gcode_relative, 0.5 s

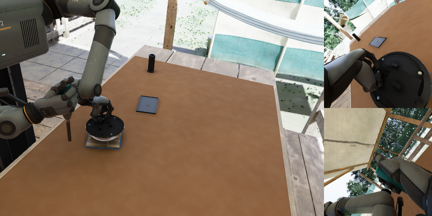R 517 -105 1083, -1 95 32, 98 -4 17, 0, tips 69 94 78, 24 36 85, 6 25 70, -12 22 62. L 471 64 825, 5 6 -100, 0 -100 -6, 3, tips 17 -32 107, 25 -60 109, 6 -44 75, -13 -40 66. Base. Camera 1046 -617 1478, -35 76 -55, 87 48 10

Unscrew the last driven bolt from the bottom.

T2 G91 G1 X0.0 Y0.0 Z0.0 A0.0 B0.0 C0.0 S0.0
T2 M100 (thumb) -0.1 -6.5 0.8
T2 M100 (index) -1.2 8.4 0.1
